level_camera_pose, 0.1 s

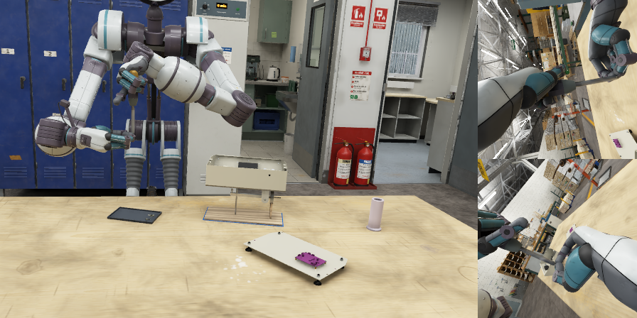R -321 279 1346, 83 2 56, 55 14 -82, 0, tips 24 50 133, 28 65 135, 9 56 79. L -267 133 1309, 70 42 -57, 59 11 80, 0, tips 84 -118 98, 31 -46 90, 8 -50 81. Base. Camera 532, 2 24 97, 100 -6 0
R420570586583502556555514418000t500500500i500500500m500500500 L433533577570542443559511580000t500500500i500500500m500500500 B500500500

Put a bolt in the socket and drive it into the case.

R420569586583502556555514418000t501508496i501493496m500500501 Lt499501501i500500495m500497495
